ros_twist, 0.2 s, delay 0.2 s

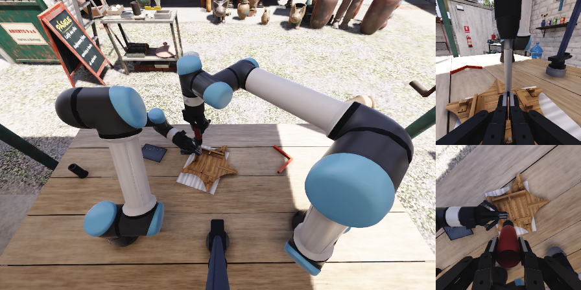R 405 84 302, -2 1 -100, -57 -82 1, 34. L 417 104 97, -57 -81 -13, -82 58 0, 2. Camera -87 -1 855, 59 0 -81, -1 -100 0

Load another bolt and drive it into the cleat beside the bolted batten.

right_twist: {linear: {x: 0.000, y: 0.000, z: 0.000}, angular: {x: 0.00, y: 0.00, z: 0.00}}
right_gripper: {position: 0.000}
left_twist: {linear: {x: 0.000, y: 0.000, z: 0.000}, angular: {x: 0.00, y: 0.00, z: 0.00}}
left_gripper: {position: 0.000}
